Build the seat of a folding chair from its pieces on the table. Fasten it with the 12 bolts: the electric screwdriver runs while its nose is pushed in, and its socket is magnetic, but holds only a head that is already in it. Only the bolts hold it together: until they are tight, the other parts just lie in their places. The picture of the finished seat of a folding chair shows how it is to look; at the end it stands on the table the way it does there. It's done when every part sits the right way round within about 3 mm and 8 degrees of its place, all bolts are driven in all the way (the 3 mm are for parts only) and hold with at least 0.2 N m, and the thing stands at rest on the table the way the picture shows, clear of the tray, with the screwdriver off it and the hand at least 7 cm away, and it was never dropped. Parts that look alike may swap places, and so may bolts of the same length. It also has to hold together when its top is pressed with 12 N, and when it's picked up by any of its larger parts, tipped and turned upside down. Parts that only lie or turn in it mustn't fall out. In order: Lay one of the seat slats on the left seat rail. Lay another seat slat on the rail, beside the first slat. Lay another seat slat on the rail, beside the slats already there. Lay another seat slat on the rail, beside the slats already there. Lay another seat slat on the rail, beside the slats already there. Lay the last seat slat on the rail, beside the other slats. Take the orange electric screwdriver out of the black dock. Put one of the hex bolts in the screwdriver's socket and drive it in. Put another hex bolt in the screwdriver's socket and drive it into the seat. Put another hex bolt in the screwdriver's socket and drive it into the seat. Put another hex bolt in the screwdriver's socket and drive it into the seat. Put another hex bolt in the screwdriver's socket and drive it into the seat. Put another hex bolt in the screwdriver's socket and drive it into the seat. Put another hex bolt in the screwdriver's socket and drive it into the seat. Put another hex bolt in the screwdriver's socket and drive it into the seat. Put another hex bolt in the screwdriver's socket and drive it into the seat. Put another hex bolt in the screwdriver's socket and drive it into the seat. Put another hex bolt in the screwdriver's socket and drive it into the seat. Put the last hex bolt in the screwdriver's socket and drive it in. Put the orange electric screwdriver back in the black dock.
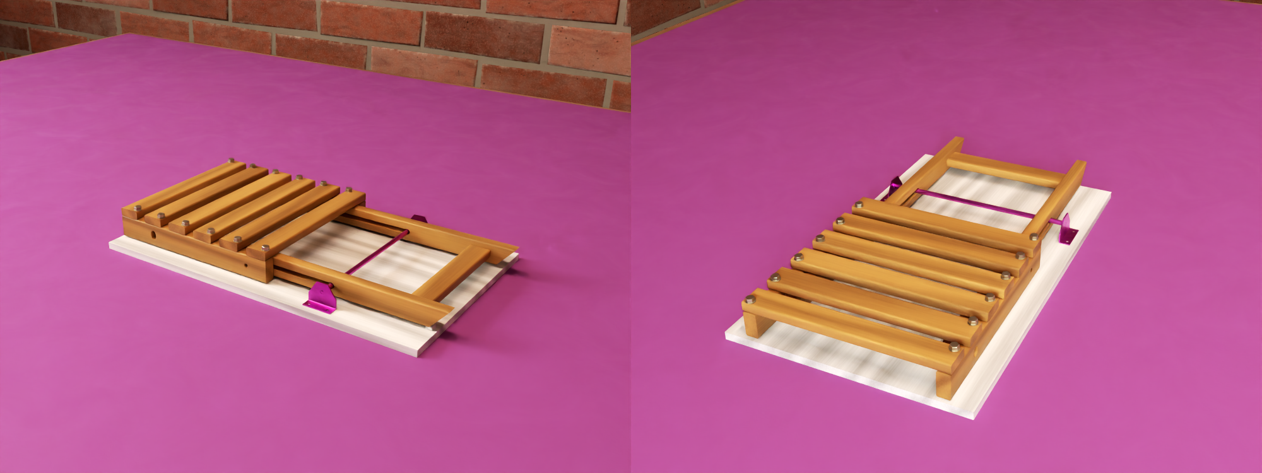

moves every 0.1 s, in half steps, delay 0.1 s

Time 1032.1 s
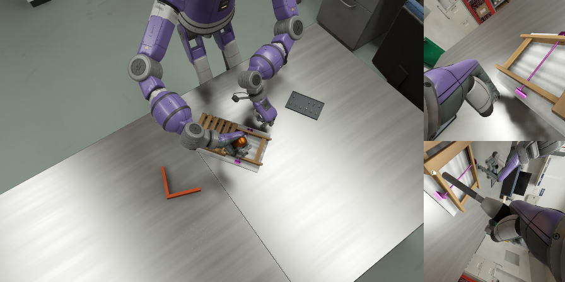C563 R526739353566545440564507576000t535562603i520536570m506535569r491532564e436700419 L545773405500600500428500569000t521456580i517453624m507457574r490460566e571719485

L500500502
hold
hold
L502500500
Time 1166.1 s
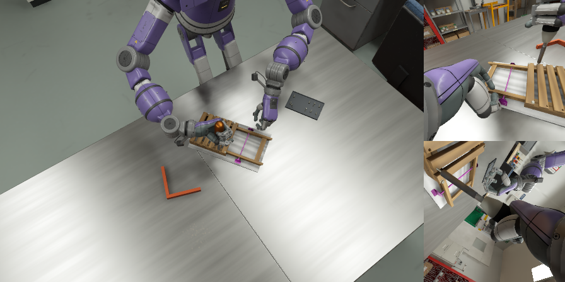C563 R511733363574504433566506574000t535563603i520537570m505536569r491532563e422708437 L537762400458590490477500597003t518466606i518440608m507457574r490460566e589716495

R500500502t499502499
R500502502
R500502502r500512490
R500502500
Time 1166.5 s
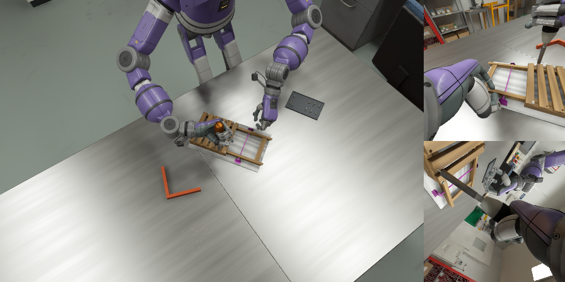C563 R511733364574504433566506575000t535563603i520537570m505536569r491532563e422708437 L537762400458590490477500597003t518466606i518440608m507457574r490460566e589716495

R500502500t499503498
hold
Rr499512490
hold
Rt499502499
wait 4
Rr498512491
hold
hold
hold
Rt499503499
hold
Rt499504498
Ri502509486
hold
Rm501510487
Rt499503499r499512490
Rt499502499
hold
hold
Ri501509486
Rm500509488
hold
hold
hold
Rm499510487
hold
Rt499503498
hold
Rt499504498r500512491
Rt499504498
Rt498504497
Rt499504498
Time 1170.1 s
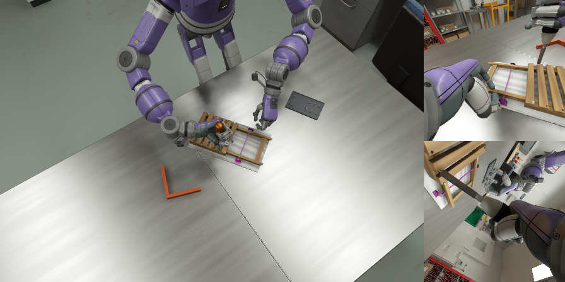C563 R511733364574504433566506575000t535563603i520537570m505536569r491532563e422708437 L537762400458590490477500597003t518466606i518440608m507457574r490460566e589716495

Rt499502499r499512491
hold
Rm500509488
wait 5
Rr498512490
R500502500
R500504500500500500500
R500506500
R500508500498500498500t499503498
R500508500m501510487
Rt499504498
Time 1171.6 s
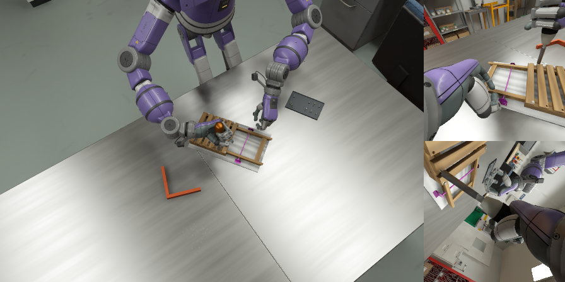C563 R511734364575503434566506575000t535563603i520536570m505536569r490532563e423709437 L537762400458590490477500597003t518466606i518440608m507457574r490460566e589716495

R500506500t499504498
R500508500
Rt499505497r499512491
Rt498505497
